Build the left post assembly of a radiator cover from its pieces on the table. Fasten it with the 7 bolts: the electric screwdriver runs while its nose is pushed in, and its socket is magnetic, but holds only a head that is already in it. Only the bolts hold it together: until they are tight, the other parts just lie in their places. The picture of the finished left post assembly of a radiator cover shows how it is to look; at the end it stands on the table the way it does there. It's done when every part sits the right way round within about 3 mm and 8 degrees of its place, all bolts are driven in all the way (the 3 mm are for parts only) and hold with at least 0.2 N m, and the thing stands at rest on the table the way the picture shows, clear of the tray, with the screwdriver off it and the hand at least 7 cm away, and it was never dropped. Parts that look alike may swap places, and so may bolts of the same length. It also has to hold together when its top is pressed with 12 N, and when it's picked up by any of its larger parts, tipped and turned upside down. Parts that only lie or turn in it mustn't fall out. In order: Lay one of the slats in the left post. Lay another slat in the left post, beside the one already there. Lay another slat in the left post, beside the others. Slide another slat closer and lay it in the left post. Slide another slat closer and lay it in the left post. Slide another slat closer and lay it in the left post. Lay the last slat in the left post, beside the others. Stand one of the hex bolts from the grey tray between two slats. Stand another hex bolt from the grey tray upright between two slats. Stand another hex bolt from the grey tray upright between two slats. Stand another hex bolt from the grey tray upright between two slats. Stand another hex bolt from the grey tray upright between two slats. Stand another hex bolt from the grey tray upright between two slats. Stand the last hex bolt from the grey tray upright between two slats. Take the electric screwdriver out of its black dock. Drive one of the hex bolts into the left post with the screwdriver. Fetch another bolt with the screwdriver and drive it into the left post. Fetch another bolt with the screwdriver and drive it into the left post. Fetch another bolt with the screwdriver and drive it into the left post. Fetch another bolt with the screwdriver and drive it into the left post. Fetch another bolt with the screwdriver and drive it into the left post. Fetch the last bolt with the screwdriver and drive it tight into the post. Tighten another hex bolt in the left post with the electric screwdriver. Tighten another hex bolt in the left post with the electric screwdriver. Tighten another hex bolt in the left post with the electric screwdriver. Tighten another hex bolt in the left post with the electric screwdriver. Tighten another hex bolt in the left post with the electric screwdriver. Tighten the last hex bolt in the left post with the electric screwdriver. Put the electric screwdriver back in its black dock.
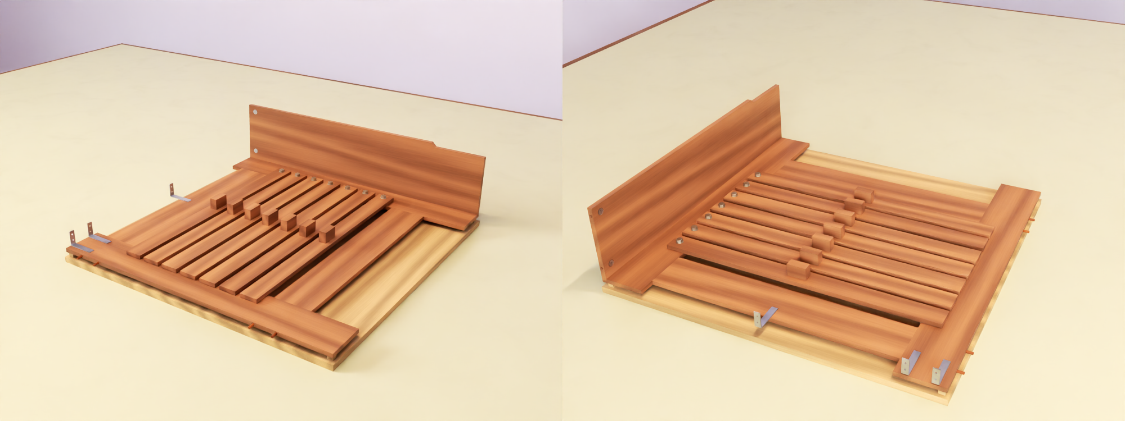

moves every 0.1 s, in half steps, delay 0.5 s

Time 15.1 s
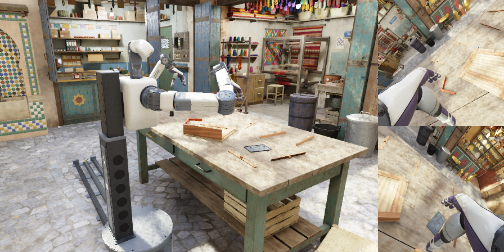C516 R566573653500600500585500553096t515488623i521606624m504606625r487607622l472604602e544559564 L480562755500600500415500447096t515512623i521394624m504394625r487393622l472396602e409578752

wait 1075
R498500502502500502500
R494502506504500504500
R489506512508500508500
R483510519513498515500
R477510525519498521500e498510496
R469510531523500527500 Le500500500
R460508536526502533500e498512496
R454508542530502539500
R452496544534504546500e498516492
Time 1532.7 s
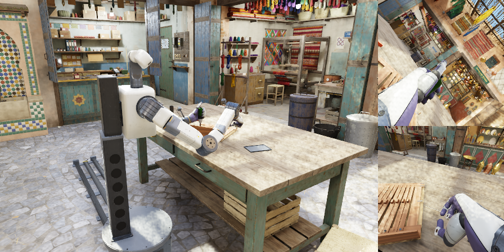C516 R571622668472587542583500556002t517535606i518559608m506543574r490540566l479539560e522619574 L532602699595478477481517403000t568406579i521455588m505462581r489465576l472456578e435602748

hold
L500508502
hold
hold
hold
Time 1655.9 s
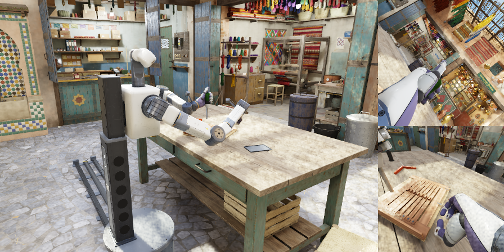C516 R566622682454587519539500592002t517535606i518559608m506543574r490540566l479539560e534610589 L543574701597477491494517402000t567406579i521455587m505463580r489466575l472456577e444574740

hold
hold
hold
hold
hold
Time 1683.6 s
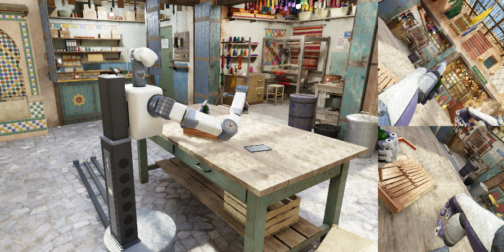C516 R583607667500600500526500596002t517535606i518559608m506543574r490540566l479539560e549600580 L542596693595477477481518404000t567406579i521455587m505463579r489466575l472457577e436591731

hold
hold
hold
hold
hold
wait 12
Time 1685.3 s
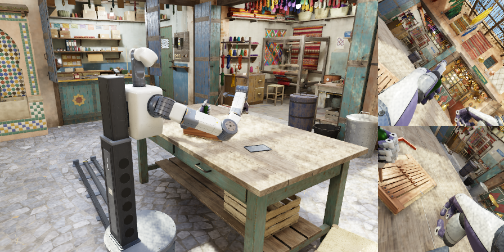C516 R583607667500600500526500596002t517535606i518559608m506543574r490540566l479539560e549600580 L542596693595477477481518404000t567406579i521455587m505463579r489466575l472457577e436591731

hold
hold
hold
hold
hold
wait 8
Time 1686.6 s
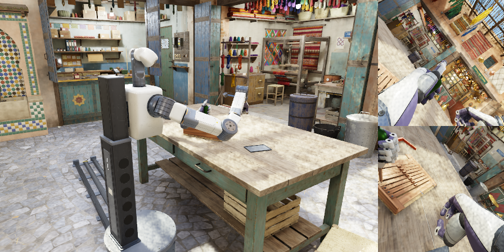C516 R583607667500600500526500596002t517535606i518559608m506543574r490540566l479539560e549600580 L542596693595477477481518404000t567406579i521455587m505463579r489466575l472457577e436591731

hold
hold
hold
hold
hold
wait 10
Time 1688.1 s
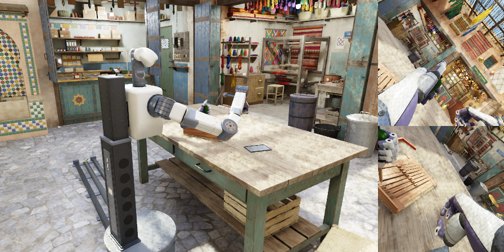C516 R583607667500600500526500596002t517535606i518559608m506543574r490540566l479539560e549600580 L542596693595477477481518404000t567406579i521455587m505463579r489466575l472457577e436591731

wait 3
L500502500
L502506498
L502508498
L502506500
L500504500
hold
L498502498
L500504500
L500504500
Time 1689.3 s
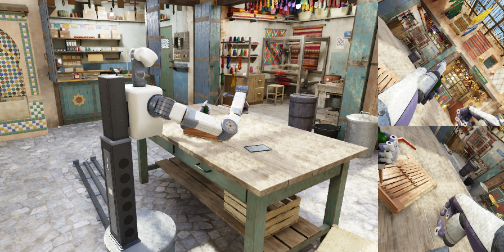C516 R583607667500600500526500596002t517535606i518559608m506543574r490540566l479539560e549600580 L542598693595477477481518404000t567406579i521455587m505463579r489466575l472457577e436591731

L500504500
Le504496498
hold
hold
hold
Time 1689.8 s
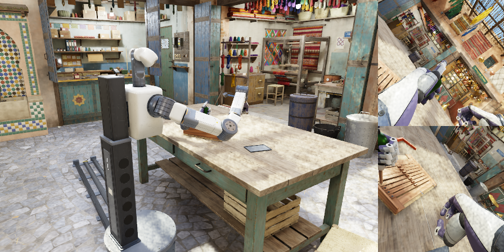C516 R583607667500600500526500596002t517535606i518559608m506543574r490540566l479539560e549600580 L542599693595477477481518404000t567406579i521455587m505463579r489466575l472457577e436592730

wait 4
L498500500
L498502500
hold
L500502500
hold
hold
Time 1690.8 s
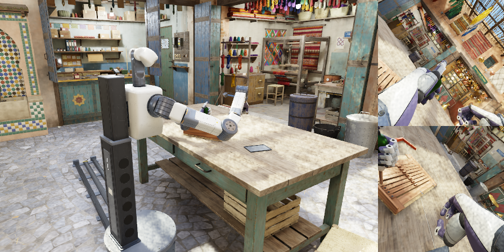C516 R583607667500600500526500596002t517535606i518559608m506543574r490540566l479539560e549600580 L542599693595477477481518404000t567406579i521455587m505463579r489466575l472457577e437592730

hold
hold
hold
hold
hold
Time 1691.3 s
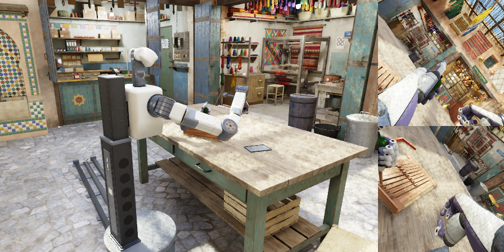C516 R583607667500600500526500596002t517535606i518559608m506543574r490540566l479539560e549600580 L542600693595477477481518404000t567406579i521455587m505463579r489466575l472457577e436592730

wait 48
L500500500
L500504500
L500506500
L500506500
L500506500
L500508500
L500510500
hold
hold
hold
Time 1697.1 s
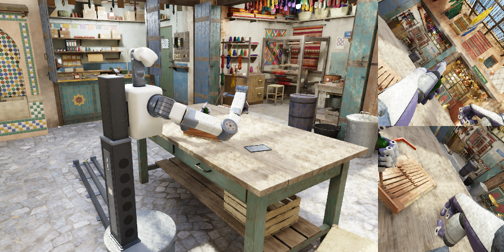C516 R583607667500600500526500596002t517535606i518559608m506543574r490540566l479539560e549600580 L542601693595477477481518404000t567406579i521455587m505463579r489466575l472457577e436593730

hold
hold
hold
L500508502
hold
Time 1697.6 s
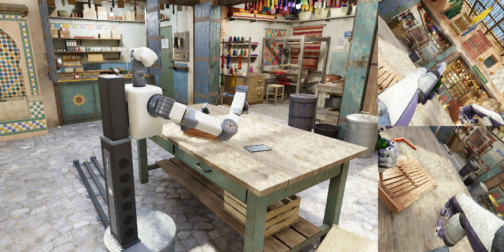C516 R583607667500600500526500596002t517535606i518559608m506543574r490540566l479539560e549600580 L542601693595477477481518404000t567406579i521455587m505463579r489466575l472457577e436593730

hold
hold
hold
L498508500
hold
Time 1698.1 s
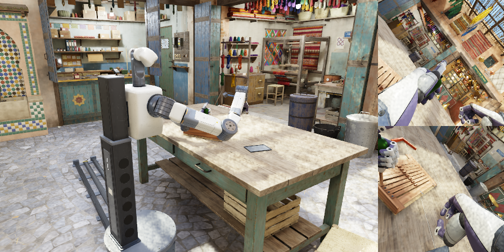C516 R583607667500600500526500596002t517535606i518559608m506543574r490540566l479539560e549600580 L542601693595477477481518404000t567406579i521455587m505463579r489466575l472457577e436593730

hold
hold
hold
L500508502
hold
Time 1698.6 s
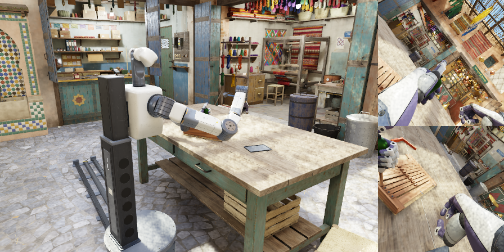C516 R583607667500600500526500596002t517535606i518559608m506543574r490540566l479539560e549600580 L542601693595477477481518404000t567406579i521455587m505463579r489466575l472457577e436593730

hold
hold
hold
L498508500
hold
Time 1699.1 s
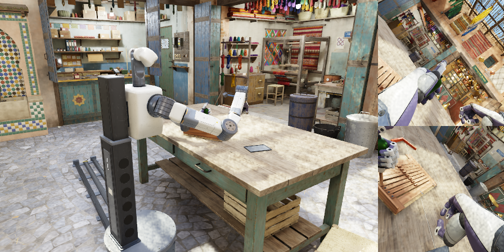C516 R583607667500600500526500596002t517535606i518559608m506543574r490540566l479539560e549600580 L542602693595477477481518404000t567406579i521455587m505463579r489466575l472457577e436593730

hold
hold
hold
hold
hold
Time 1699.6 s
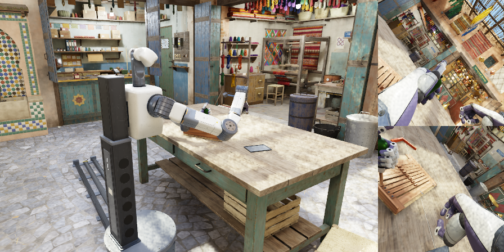C516 R583607667500600500526500596002t517535606i518559608m506543574r490540566l479539560e549600580 L542602693595477477481518404000t567406579i521455587m505463579r489466575l472457577e436593730

hold
hold
hold
hold
hold
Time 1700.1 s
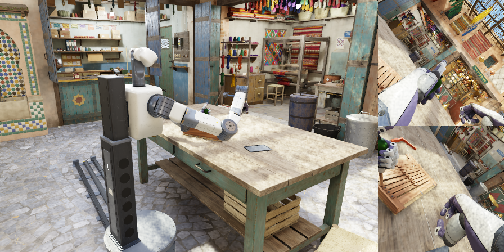C516 R583607667500600500526500596002t517535606i518559608m506543574r490540566l479539560e549600580 L542602693595477477481518404000t567406579i521455587m505463579r489466575l472457577e436593730

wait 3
L500502502
L498496502
L498490500
L498486500
L500478500e502484502
L498476500
hold
L500494500
